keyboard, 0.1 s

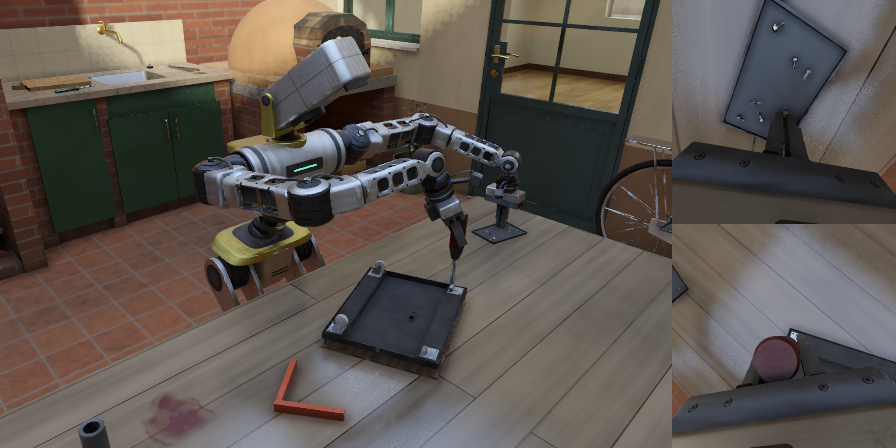R 296 568 1128, 43 90 6, 12 1 -99, 35. L 538 733 1552, 0 100 0, -71 0 70, 4. Base. Camera 748, 0 43 90, 100 -1 0

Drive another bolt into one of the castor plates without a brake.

R> x10 L> a1 s1 z3
